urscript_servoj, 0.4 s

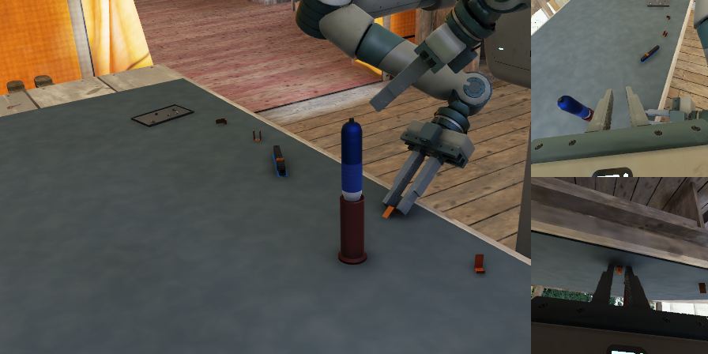R joints 92 0 -119 123 -148 94 -53, 548 80 17, 77 10 -63, -13 99 0, 22. L joints 106 52 -96 120 -86 47 10, 603 103 240, 35 -61 -71, -87 -50 0, 26. Torso joints 580. Base. Camera 1250 876 573, -43 -80 -42, -86 50 -6
servoj([1.6092, -0.0050, -2.0821, 2.1489, -2.5874, 1.6330, -0.9167]) # right
rq_move(210) # right
servoj([1.8509, 0.9088, -1.6713, 2.0946, -1.4954, 0.8132, 0.1805]) # left
rq_move(203) # left
set_torso([0.580])
set_base([0.000, 0.000, 0.0000])

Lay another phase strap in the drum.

servoj([1.6026, -0.0099, -2.0855, 2.1421, -2.5901, 1.6403, -0.9102]) # right
servoj([1.8513, 0.9086, -1.6709, 2.0940, -1.4942, 0.8141, 0.1800]) # left
set_base([0.000, 0.000, -0.0001])
